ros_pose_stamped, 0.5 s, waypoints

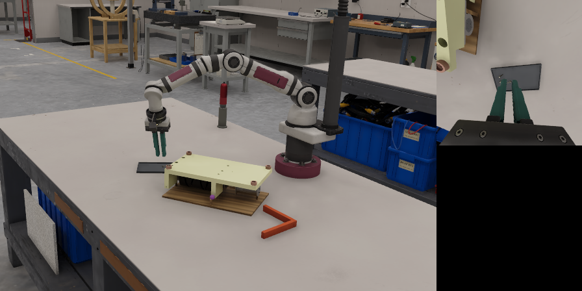R 452 -239 76, -19 -13 -97, 72 -69 -4, 11. Camera 1306 1280 699, -56 -77 -32, -81 58 4
pose: {position: {x: 0.4522, y: -0.2387, z: 0.0763}, orientation: {x: 0.914, y: 0.390, z: -0.112, w: 0.026}}
gripper: {position: 0.0115}

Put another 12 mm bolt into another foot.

pose: {position: {x: 0.4396, y: -0.2612, z: 0.0594}, orientation: {x: 0.992, y: 0.117, z: -0.035, w: 0.012}}
